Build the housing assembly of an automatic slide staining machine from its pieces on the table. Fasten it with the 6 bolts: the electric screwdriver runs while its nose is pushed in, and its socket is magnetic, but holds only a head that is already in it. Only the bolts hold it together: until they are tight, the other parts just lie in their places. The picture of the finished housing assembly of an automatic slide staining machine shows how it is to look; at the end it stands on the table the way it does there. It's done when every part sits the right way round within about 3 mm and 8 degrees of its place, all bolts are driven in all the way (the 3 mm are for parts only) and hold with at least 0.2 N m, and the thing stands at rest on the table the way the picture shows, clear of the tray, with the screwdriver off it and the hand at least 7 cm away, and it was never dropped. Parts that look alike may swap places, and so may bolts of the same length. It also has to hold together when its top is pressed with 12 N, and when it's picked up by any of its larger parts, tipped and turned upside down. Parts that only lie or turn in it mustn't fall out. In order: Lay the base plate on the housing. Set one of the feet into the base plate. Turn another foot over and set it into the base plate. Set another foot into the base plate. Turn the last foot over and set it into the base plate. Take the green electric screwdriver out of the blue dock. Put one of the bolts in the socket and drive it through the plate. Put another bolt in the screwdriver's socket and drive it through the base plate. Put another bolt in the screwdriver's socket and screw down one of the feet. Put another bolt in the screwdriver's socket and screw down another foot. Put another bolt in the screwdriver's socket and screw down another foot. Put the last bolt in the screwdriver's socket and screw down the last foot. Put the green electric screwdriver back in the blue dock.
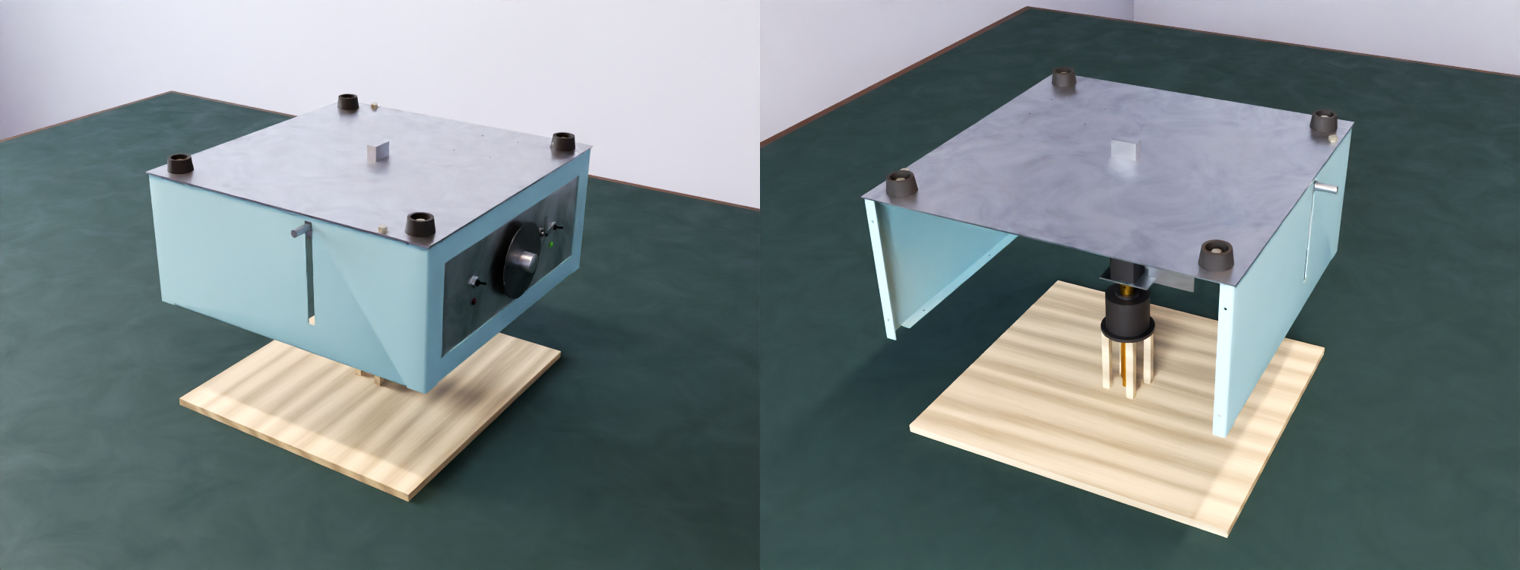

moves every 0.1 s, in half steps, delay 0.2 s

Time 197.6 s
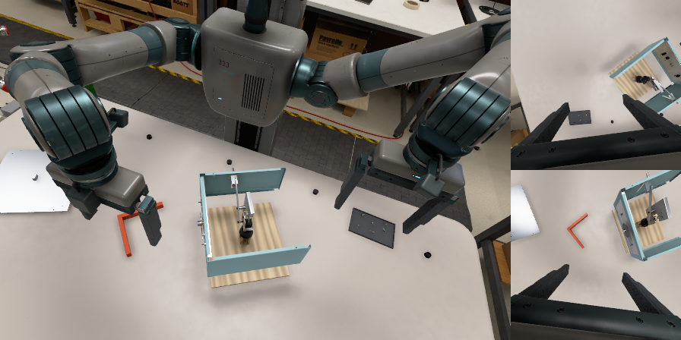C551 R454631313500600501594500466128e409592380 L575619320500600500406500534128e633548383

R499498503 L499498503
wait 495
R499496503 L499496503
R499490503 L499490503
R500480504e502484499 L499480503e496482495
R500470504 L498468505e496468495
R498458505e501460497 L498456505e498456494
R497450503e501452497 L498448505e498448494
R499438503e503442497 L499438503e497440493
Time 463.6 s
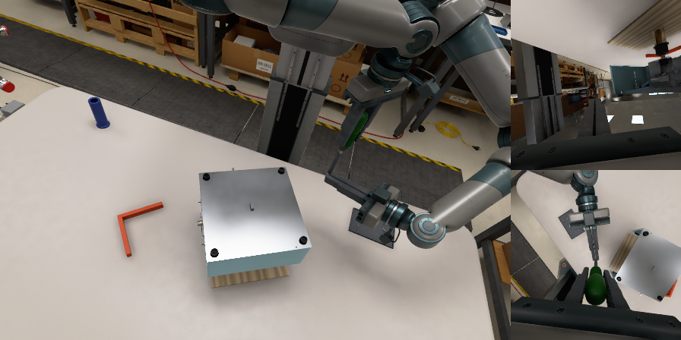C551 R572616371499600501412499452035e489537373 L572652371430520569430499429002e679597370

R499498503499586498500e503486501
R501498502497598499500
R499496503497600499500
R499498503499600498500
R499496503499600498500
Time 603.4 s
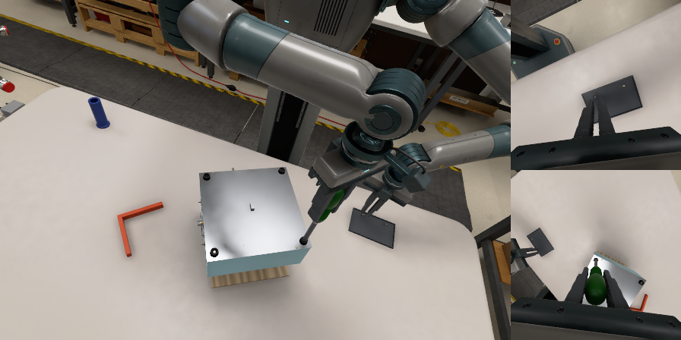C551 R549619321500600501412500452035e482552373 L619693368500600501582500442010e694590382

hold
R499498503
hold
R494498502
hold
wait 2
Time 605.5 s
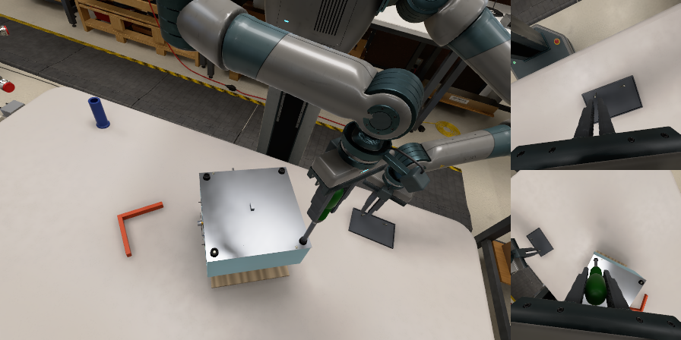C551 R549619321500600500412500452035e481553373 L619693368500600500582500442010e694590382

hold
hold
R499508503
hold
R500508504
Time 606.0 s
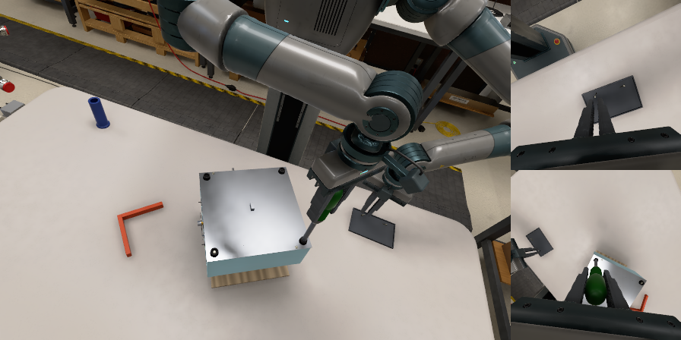C551 R549620321499600501412500452035e482553373 L619693368500600500582500442010e694590382

R499508503
hold
R497508503
hold
R499510503
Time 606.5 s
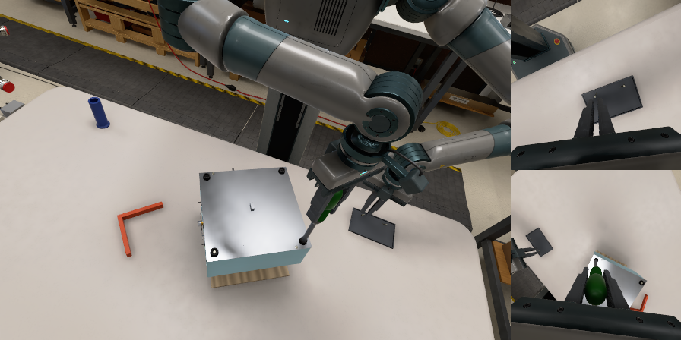C551 R549620321499600501412500452035e482553373 L619693368500600500582500442010e694590382

hold
hold
hold
hold
hold
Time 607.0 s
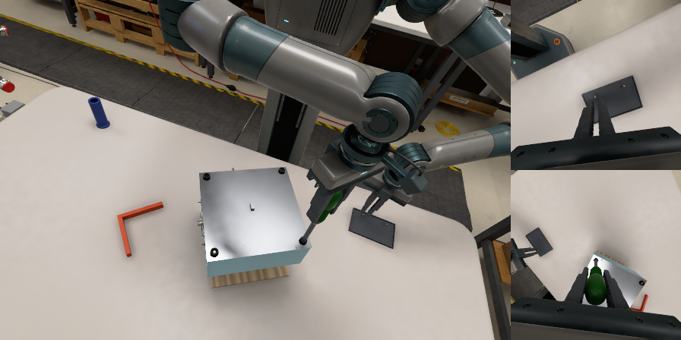C551 R549621321499600501412500452035e482553373 L619693368500600500582500442010e694590382

R497510503
hold
hold
hold
hold
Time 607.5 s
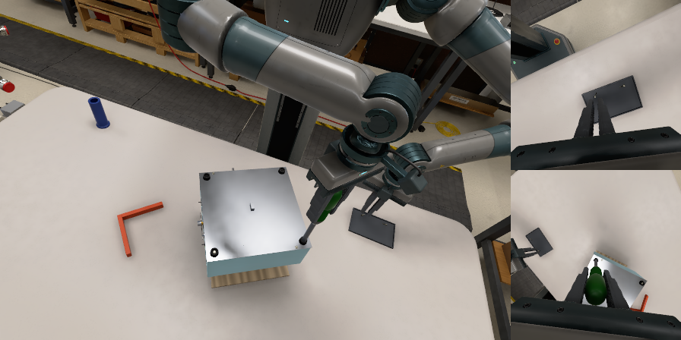C551 R549621321500600500412500452035e482554373 L619693368500600500582500442010e694590382

hold
hold
R500510504
hold
hold
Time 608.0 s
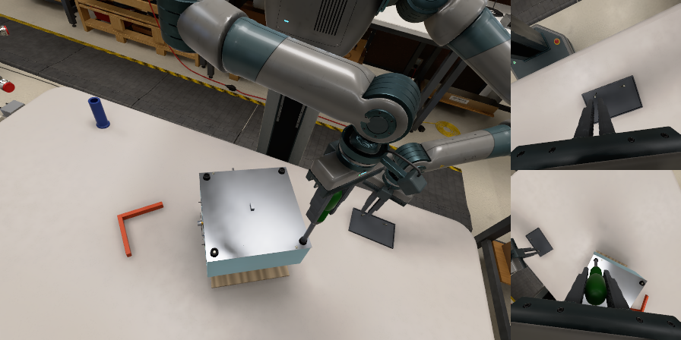C551 R549621321500600501412500452035e482554373 L619693368500600500582500442010e694590382

hold
hold
hold
hold
R499510503
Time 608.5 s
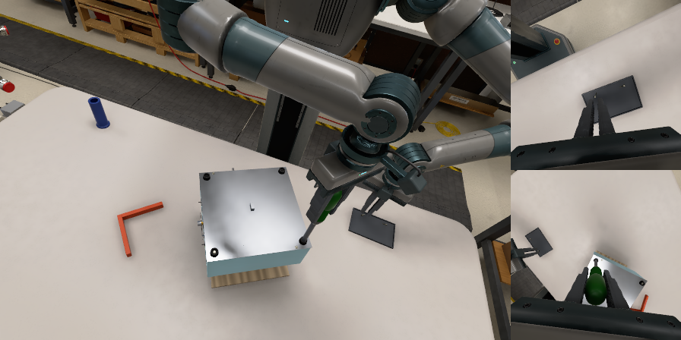C551 R549621321499600500412500452035e482554373 L619693368500600500582500442010e694590382

hold
hold
hold
hold
hold
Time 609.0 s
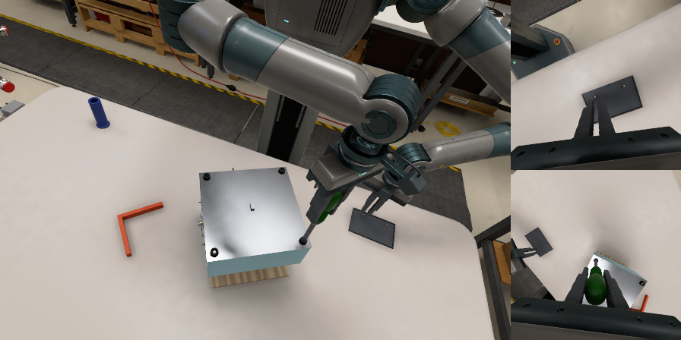C551 R549621321499600500412500452035e482554373 L619693368500600500582500442010e694590382

hold
hold
hold
hold
hold
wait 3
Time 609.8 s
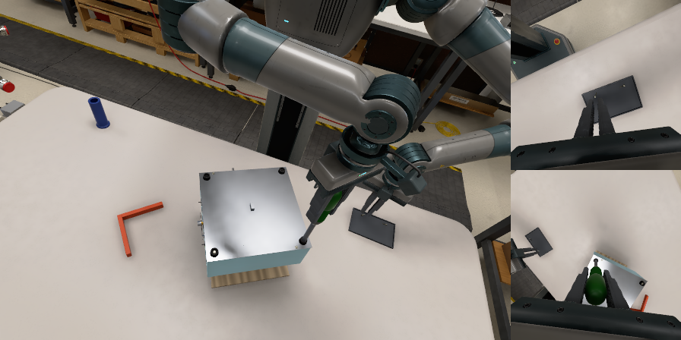C551 R549621321499600500412500452035e482554373 L619693368500600500582500442010e694590382

Re502492499
hold
hold
hold
hold
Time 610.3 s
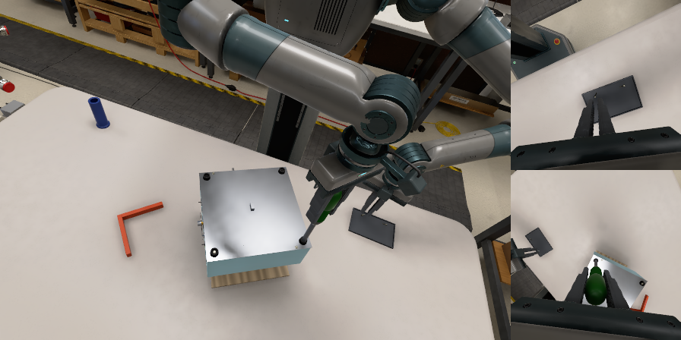C551 R549621321499600501412500452035e482552373 L618693368500600500582500442010e694590382

hold
hold
hold
hold
hold
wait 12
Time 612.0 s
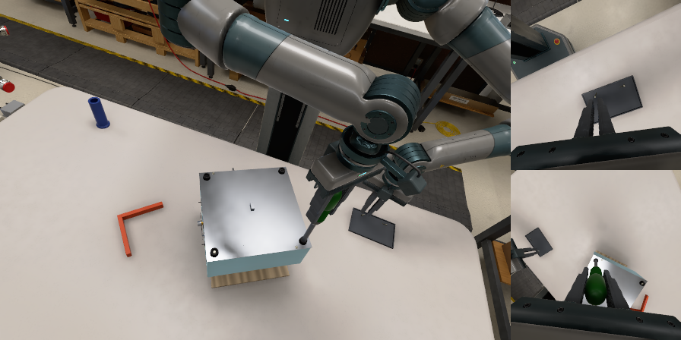C551 R549621321499600500412500452035e482552373 L619693368500600500582500442010e694590382

hold
hold
hold
hold
hold
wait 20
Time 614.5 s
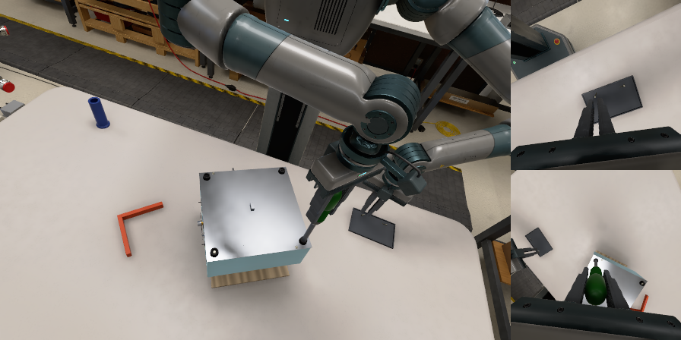C551 R549621321499600500412500452035e482552373 L619693368500600500582500442010e694590382

hold
hold
hold
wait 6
R499504503 L499504503500500500504
R500490504 L499516503500498500500
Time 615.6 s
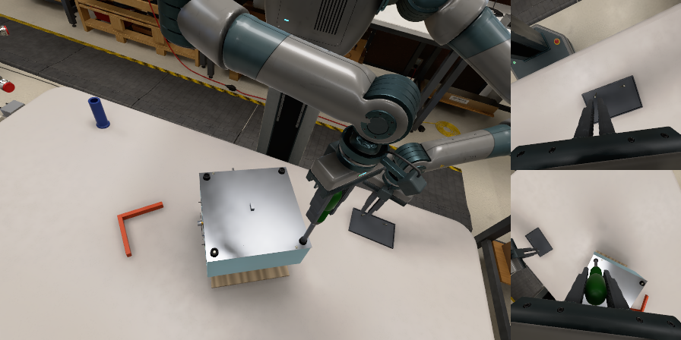C551 R549621321499600500412500452035e482552373 L619693368500600500582500442010e694590382

R500474504 L497530503500496500500
R500456504 L499536503
R500442504 L499536503498496501500
R498436505 L499528503
R499450507 L499520503498498501504
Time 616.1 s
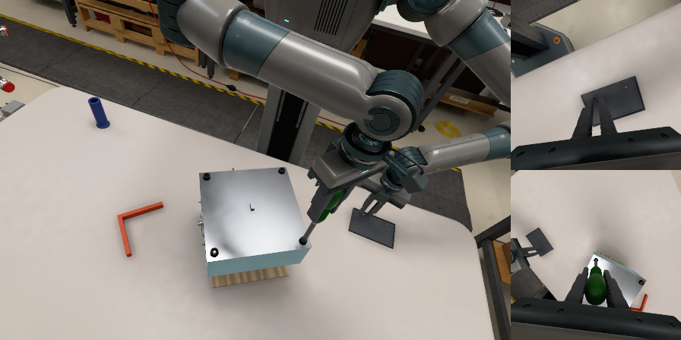C551 R549619321499600501412500452035e482550373 L618697368500600501583501444014e693592382

L499510503500500500500
R499486503 L499504503500500500497
hold
hold
hold
